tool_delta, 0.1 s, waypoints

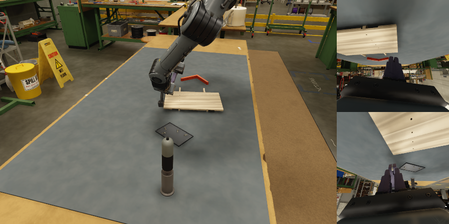R 7 498 1042, -31 76 -58, 95 17 -27, 14. L -5 527 1018, 11 64 76, -95 -17 27, 2. Base. Camera 626, 0 54 84, 100 -1 0

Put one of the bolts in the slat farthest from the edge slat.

R500499511 L500500500500501500499 B501501500
